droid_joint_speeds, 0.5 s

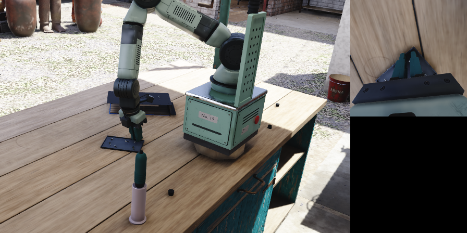R joints -25 60 26 120 -67 38 20, 258 189 785, -2 -29 -96, -100 5 0, 13. Camera -594 1245 1478, 50 -77 -40, -82 -57 8

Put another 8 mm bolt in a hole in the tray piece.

[-0.02, 0.02, -0.02, -0.01, -0.02, -0.02, 0.02, 0.86]
